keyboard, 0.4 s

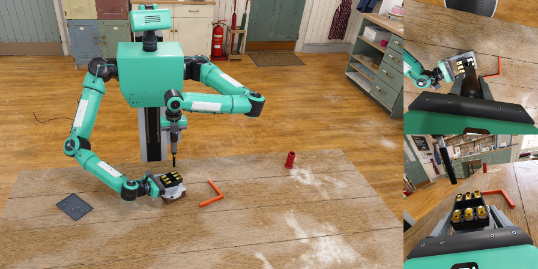R -96 1083 1114, 78 26 56, 58 0 -81, 90. L -79 870 1156, 1 100 0, 99 -1 16, 34. Base. Camera 1166, 3 58 81, 100 -5 0

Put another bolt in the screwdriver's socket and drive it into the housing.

R> a13 r5 s9 L> r1 x9
